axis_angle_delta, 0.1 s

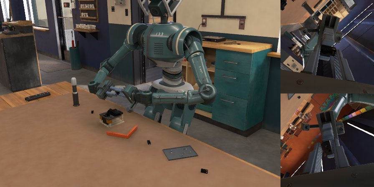R 395 1 221, -15 99 6, -81 -15 57, 23. L 390 17 227, 14 -99 -5, 58 4 82, 28. Base. Camera 1211 1233 722, -59 -74 -33, -77 63 -3

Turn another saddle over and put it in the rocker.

right position: 0.2 -0.7 0.1; rotation: -0.74 -0.50 0.45 0.1
left position: 0.0 0.0 0.0; gripper: 0.0
base: 0.0 0.0 0.0
